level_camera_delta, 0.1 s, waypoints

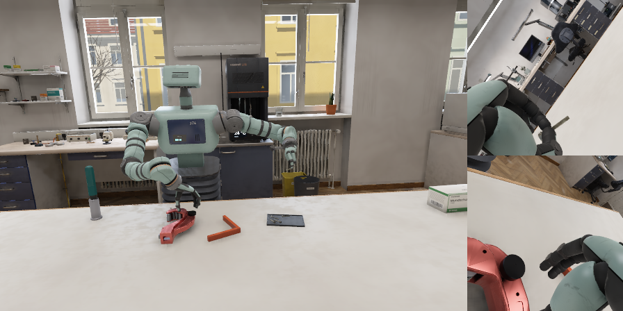R -196 432 1015, 0 100 -1, 84 0 55, 56, tips 13 5 104, 18 73 105, 3 74 105. L 230 308 1079, 8 89 -46, 10 45 89, 0, tips 16 -34 90, 16 -46 91, 6 -37 57. Base. Camera 515, -1 22 98, 100 3 0

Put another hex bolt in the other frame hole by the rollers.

R500500500501501500499t500501500i500500500 L499531514490520479500t500498499i500501499m500500500 B500499500
